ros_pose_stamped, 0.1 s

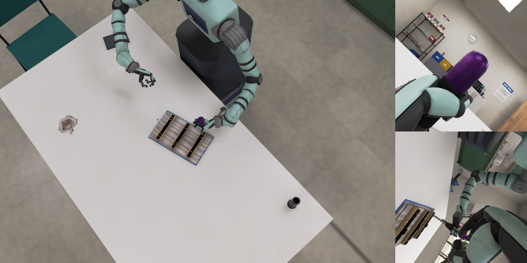R 514 79 178, 45 83 -32, -88 48 0, 2, tips 15 28 91, 15 51 92, 5 36 62. L 463 385 184, 46 -88 10, -88 -47 -7, 0, tips 30 -53 87, 16 -28 65, 5 -26 63. Base. Camera 829 980 1909, -19 -29 -94, -76 64 -5
right_pose: {position: {x: 0.5140, y: 0.0788, z: 0.1776}, orientation: {x: -0.415, y: 0.699, z: 0.299, w: 0.499}}
right_gripper: {position: 0.0025}
right_thumb: {thumb_x: 0.0151, thumb_y: 0.0284, thumb_z: 0.0905}
right_index: {index_x: 0.0149, index_y: 0.0508, index_z: 0.0919}
right_middle: {middle_x: 0.0049, middle_y: 0.0360, middle_z: 0.0619}
left_pose: {position: {x: 0.4633, y: 0.3853, z: 0.1838}, orientation: {x: 0.561, y: -0.365, z: 0.649, w: 0.361}}
left_gripper: {position: 0.0000}
left_thumb: {thumb_x: 0.0303, thumb_y: -0.0529, thumb_z: 0.0868}
left_index: {index_x: 0.0162, index_y: -0.0279, index_z: 0.0649}
left_middle: {middle_x: 0.0049, middle_y: -0.0260, middle_z: 0.0630}
base: {forward: 0.0000, left: 0.0000, turn_left: 0.000}

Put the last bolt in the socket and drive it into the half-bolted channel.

right_pose: {position: {x: 0.5141, y: 0.0789, z: 0.1774}, orientation: {x: -0.415, y: 0.699, z: 0.299, w: 0.499}}
right_gripper: {position: 0.0022}
right_thumb: {thumb_x: 0.0152, thumb_y: 0.0291, thumb_z: 0.0905}
right_index: {index_x: 0.0147, index_y: 0.0507, index_z: 0.0918}
right_middle: {middle_x: 0.0048, middle_y: 0.0361, middle_z: 0.0621}
left_pose: {position: {x: 0.4635, y: 0.3859, z: 0.1879}, orientation: {x: 0.559, y: -0.362, z: 0.652, w: 0.363}}
left_thumb: {thumb_x: 0.0281, thumb_y: -0.0632, thumb_z: 0.0802}
left_index: {index_x: 0.0171, index_y: -0.0368, index_z: 0.0409}
left_middle: {middle_x: 0.0047, middle_y: -0.0390, middle_z: 0.0469}
base: {forward: 0.0000, left: -0.0002, turn_left: 0.000}
